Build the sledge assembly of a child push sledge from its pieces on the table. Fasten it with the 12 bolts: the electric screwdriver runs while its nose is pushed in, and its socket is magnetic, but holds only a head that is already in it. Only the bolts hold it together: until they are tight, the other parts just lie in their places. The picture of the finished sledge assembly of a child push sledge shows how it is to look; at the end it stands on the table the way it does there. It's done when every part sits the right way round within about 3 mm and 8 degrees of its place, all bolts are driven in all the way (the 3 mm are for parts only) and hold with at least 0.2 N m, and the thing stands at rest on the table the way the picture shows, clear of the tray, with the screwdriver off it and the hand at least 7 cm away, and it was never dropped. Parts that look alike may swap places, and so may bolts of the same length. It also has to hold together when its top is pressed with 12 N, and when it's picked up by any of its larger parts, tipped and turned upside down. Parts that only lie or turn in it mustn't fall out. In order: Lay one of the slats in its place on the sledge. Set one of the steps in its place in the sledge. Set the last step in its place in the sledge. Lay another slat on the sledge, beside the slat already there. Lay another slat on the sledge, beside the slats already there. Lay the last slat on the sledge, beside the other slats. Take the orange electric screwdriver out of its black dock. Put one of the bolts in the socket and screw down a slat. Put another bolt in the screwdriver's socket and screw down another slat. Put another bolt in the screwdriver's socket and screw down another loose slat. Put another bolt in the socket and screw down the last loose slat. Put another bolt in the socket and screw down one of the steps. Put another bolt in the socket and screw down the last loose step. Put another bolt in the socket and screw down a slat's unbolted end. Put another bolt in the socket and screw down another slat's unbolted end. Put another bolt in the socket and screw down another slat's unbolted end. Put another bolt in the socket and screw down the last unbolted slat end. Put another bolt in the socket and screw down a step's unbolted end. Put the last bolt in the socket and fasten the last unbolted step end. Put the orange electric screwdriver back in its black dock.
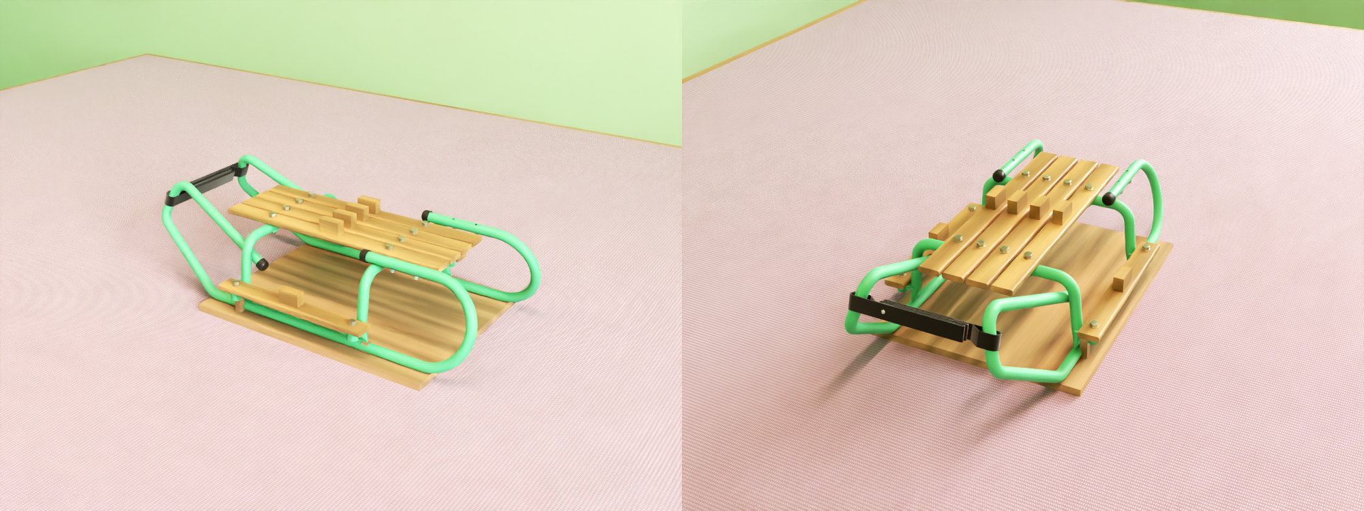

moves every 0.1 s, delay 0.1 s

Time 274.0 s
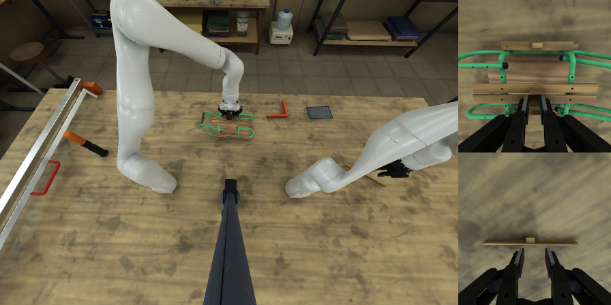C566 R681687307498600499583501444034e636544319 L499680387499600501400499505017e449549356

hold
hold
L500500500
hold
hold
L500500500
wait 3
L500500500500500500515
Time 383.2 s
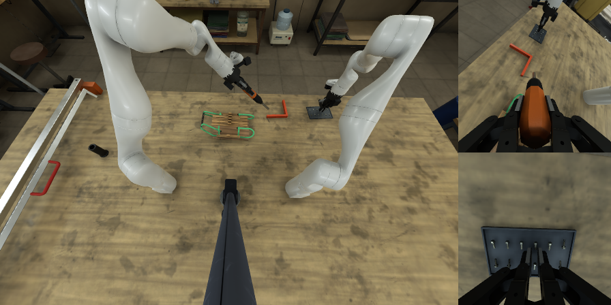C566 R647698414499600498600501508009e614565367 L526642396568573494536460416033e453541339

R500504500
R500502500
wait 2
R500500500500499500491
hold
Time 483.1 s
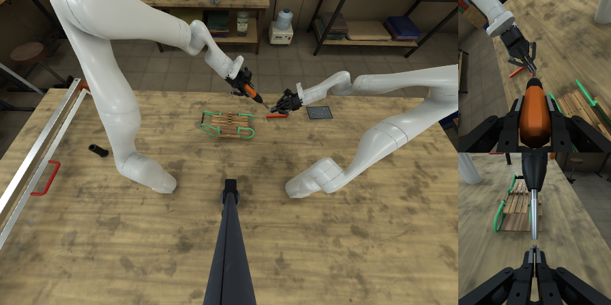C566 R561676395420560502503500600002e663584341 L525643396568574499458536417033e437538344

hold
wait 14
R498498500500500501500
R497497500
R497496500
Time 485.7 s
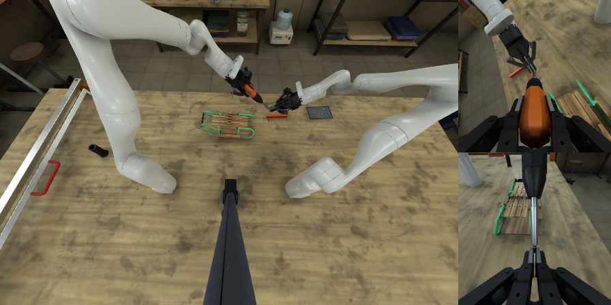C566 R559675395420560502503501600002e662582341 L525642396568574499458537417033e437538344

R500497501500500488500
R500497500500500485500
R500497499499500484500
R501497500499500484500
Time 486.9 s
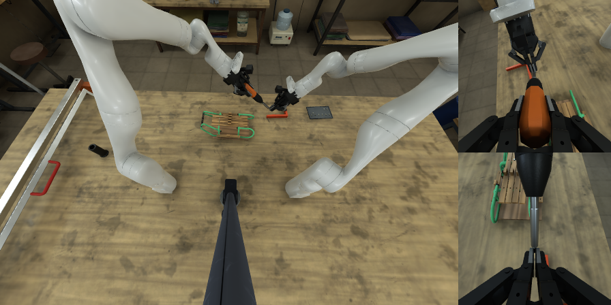C566 R560673395444583501503501600002e637557342 L525642396568573497485509402033e439539344

L500499499487486501500
L501499500487486501500
L500500501486486500500
L500500501486487500500
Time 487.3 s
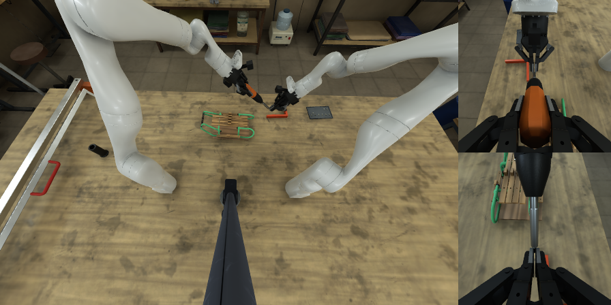C566 R560673395444583501503501600002e637557342 L526642396568573496503492400033e440539343

L500500500487486500500
L501499500487486501500
L500499501486486501500
L500500501486487500500
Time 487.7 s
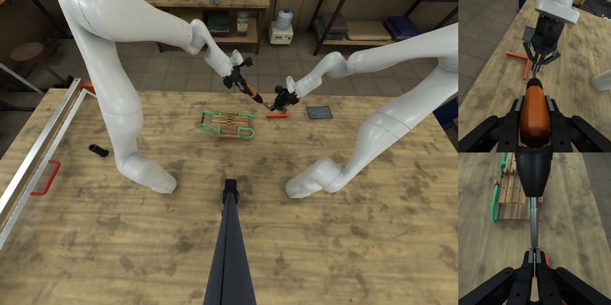C566 R560673395444583501503501600002e637557342 L526641396568573495525470408033e442539343

R500500500 L499500501488488499500
L499499500493492500500
R499499499
R500499499
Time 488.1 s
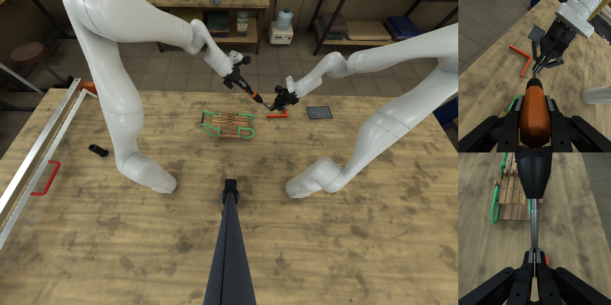C566 R560673395444583501503501600002e637557342 L526641397569572494536459416033e442539343

hold
hold
hold
hold
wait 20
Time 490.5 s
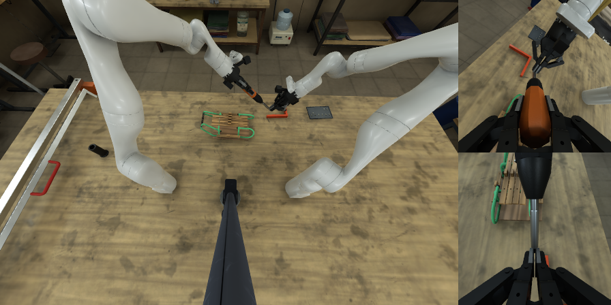C566 R560673395444583501503501600002e637556342 L526641397569572494535459416033e442539344

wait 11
R500501500500500500514
R500501500500500500504
hold
R501500500
R501501500 L501498499
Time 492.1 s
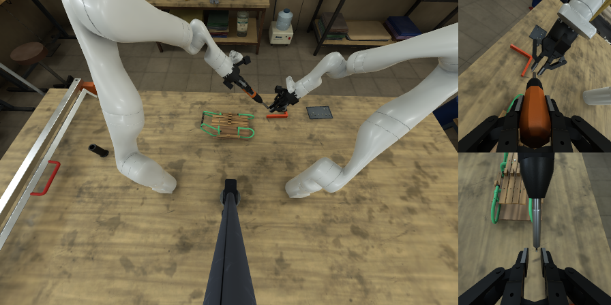C566 R560673395444583501503501600010e637557342 L526641397569573495536460416033e442539343

R501501500
L500498500
R502501500 L498497500
R503503500 L496495500
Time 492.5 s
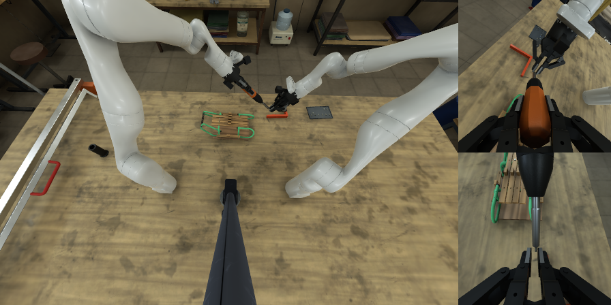C566 R560674395444583501503501600010e637557342 L526641397569573494536460416033e442539343

R504506500 L492489498500502502500
R503508499500500500496 L487484496499503505500
R497507495499499501500 L481481491499506509500
R488505491499499502500 L474483485500509513500
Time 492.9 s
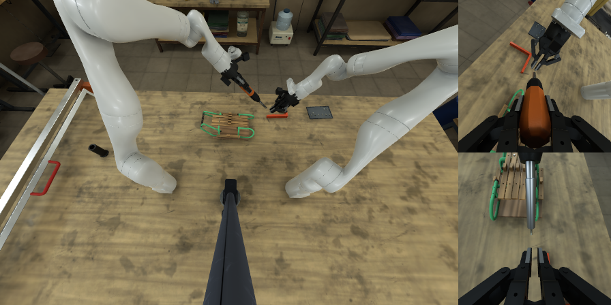C566 R560676394443582500503502600002e639559343 L519635394560579489534463414033e441537340

R475502488498498503500 L468487482502512517500e508494481
R465500486498498503500 L465491481503514521500
R459498484497498503500 L463493480505516522500
R458497482497498504500 L461492479507517522500
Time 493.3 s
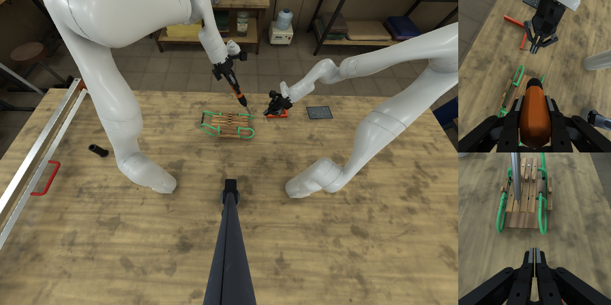C566 R547677389440580496500505600002e636560348 L506632387535592485526475407033e444535332

R455495482497497505500 L459491479509518522500
R451495481497497505500 L462492480510518521500
R449495481497497504500 L466495483510517518500
R449495481497497505500 L475501487508514513500
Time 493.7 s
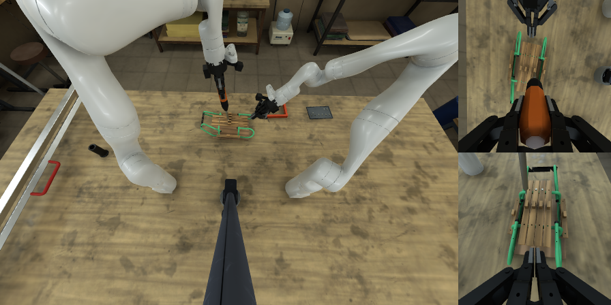C566 R527675381435576490495509599002e629562356 L489630379504600494506494400033e442531321

R452496484498498505500 L484506491505510509500
R460501486498498504500 L492509496502505505500
R469506488498498503500 L497508499
R482511492499499502500 L499505501
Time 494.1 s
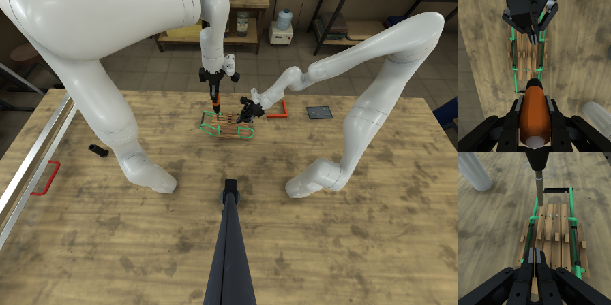C566 R509676374432571485491513599002e621567365 L485634377496600499498499400033e441530319

R491512495 L500502501
R498512498500500501500
R500510500
R502509501
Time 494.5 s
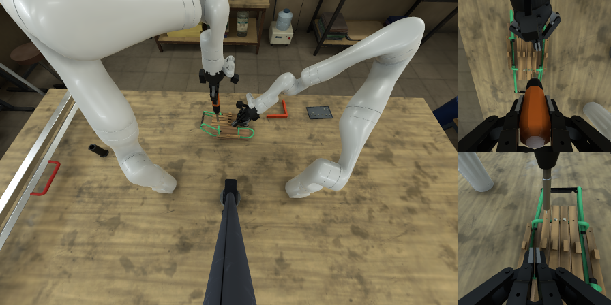C566 R507680374431570484491513599002e620572369 L485634377496600499498499400033e441531319

R501506501 L500499500501500501500
R501505501
R501505502 L500499499500500500500
L500498500
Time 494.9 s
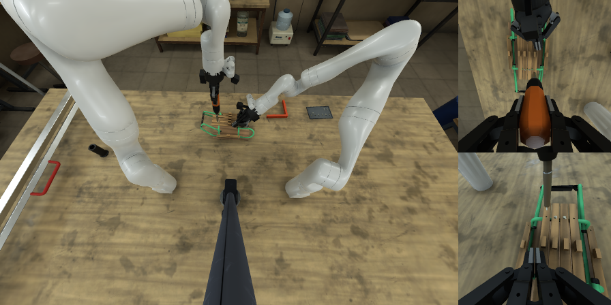C566 R507681374430570484490513599001e621573370 L484634377495600500498499400033e441530319

hold
hold
hold
hold
hold
